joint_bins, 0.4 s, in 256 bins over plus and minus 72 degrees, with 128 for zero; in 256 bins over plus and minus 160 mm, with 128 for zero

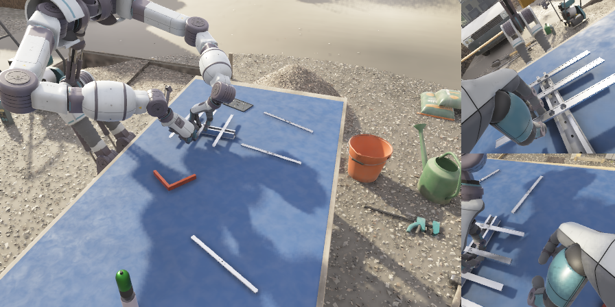R joints 87 67 -82 106 83 -50 50, 649 -268 119, -34 45 -83, 93 1 -37, 13, tips 24 34 134, 26 82 136, 9 54 92. L joints 98 7 -101 61 114 -96 -126, 662 -73 54, -2 3 -100, 100 1 -2, 10, tips 21 -41 153, 33 -72 155, 9 -72 155. Torso joints 486. Base. Camera 1240 -1421 968, -24 77 -59, 95 31 2

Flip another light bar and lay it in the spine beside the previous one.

128 128 128 128 128 128 128 29 128 128 128 128 128 128 128 128 128 127 127 127 126 128 128 127 0 128 128 128 128 129 127 128 128 128 128 128 128 128
